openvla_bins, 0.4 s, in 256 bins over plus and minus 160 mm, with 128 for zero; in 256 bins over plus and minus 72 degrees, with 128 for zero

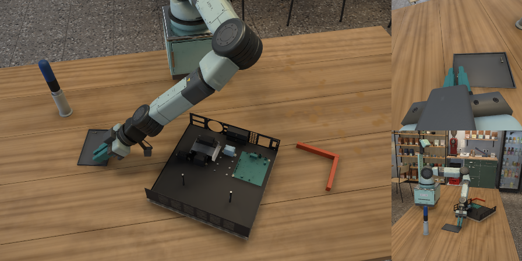R -305 80 1066, -76 48 44, -12 -76 64, 12. Camera 892, -2 -64 -76

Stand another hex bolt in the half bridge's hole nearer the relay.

128 130 132 128 128 128 31
